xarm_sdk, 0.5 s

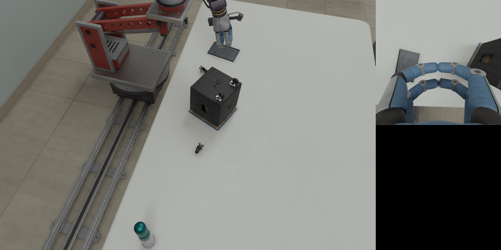R 686 -369 184, 30 1 -96, 10 -99 2, 0, tips 18 -7 130, 18 6 129, -18 9 131, -18 -8 131. Base. Camera 799 -1332 1001, -16 52 -84, 96 29 0
arm.set_servo_cartesian([685.6, -368.8, 184.0, 178.5, -17.1, 6.4])
arm.set_gripper_position(0)
arm.move_thumb(18.4, -6.8, 129.8)
arm.move_index(18.4, 6.3, 129.2)
arm.move_middle(-18.4, 9.3, 130.7)
arm.move_ring(-18.4, -8.4, 130.7)
base.move(0.0, 0.0, 0.0)

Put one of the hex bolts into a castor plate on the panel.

arm.set_servo_cartesian([698.8, -459.1, 204.8, 179.6, -22.6, -20.6])
arm.move_thumb(18.4, -6.4, 129.5)
arm.move_index(18.4, 4.2, 128.3)
arm.move_middle(-18.4, 4.8, 128.2)
arm.move_ring(-18.4, -3.5, 128.2)
base.move(0.0, 0.1, 0.0)
